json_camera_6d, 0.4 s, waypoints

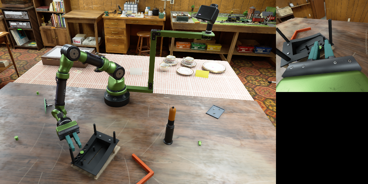R -279 244 871, 57 63 -53, -81 30 -51, 20. Camera 1515, 2 -84 -55
{"arm": {"position": [-0.279, 0.244, 0.871], "rotation": [0.164, -0.718, -0.676, -0.807, 0.297, -0.511], "gripper": 0.020}}

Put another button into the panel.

{"arm": {"position": [-0.377, 0.225, 0.892], "rotation": [0.459, -0.481, -0.747, -0.642, 0.402, -0.653], "gripper": 0.028}}
